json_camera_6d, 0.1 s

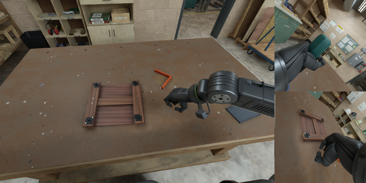R 145 67 497, 1 66 75, -77 -48 43, 4, tips 15 27 90, 15 51 91, 6 36 62, -8 34 56, -18 32 50. L -656 43 389, 54 -63 56, 84 43 -33, 0, tips 12 -38 97, 18 -23 95, 6 -33 65, -8 -32 64, -19 -31 62. Base. Camera 587, 0 -66 -76
{"right": {"position": [0.145, 0.067, 0.497], "rotation": [-0.642, 0.580, -0.502, -0.766, -0.477, 0.430], "gripper": 0.004, "thumb": [0.015, 0.027, 0.090], "index": [0.015, 0.051, 0.091], "middle": [0.006, 0.036, 0.062], "ring": [-0.008, 0.034, 0.056], "little": [-0.018, 0.032, 0.050]}, "left": {"position": [-0.656, 0.043, 0.389], "rotation": [0.034, -0.647, -0.762, 0.840, 0.432, -0.329], "gripper": 0.000, "thumb": [0.012, -0.038, 0.097], "index": [0.018, -0.023, 0.095], "middle": [0.006, -0.033, 0.065], "ring": [-0.008, -0.032, 0.064], "little": [-0.019, -0.031, 0.062]}, "base": [0.000, 0.000, 0.000]}

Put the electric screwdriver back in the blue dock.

{"right": {"position": [0.145, 0.067, 0.497], "rotation": [-0.642, 0.579, -0.502, -0.767, -0.478, 0.429], "gripper": 0.004, "thumb": [0.015, 0.028, 0.090], "index": [0.015, 0.051, 0.091], "middle": [0.006, 0.036, 0.062], "ring": [-0.008, 0.034, 0.056], "little": [-0.018, 0.032, 0.050]}, "left": {"position": [-0.639, 0.031, 0.413], "rotation": [0.039, -0.652, -0.757, 0.840, 0.431, -0.329], "gripper": 0.000, "thumb": [0.023, -0.056, 0.088], "index": [0.022, -0.005, 0.077], "middle": [0.006, -0.034, 0.059], "ring": [-0.009, -0.034, 0.055], "little": [-0.018, -0.033, 0.050]}, "base": [0.000, 0.000, 0.000]}
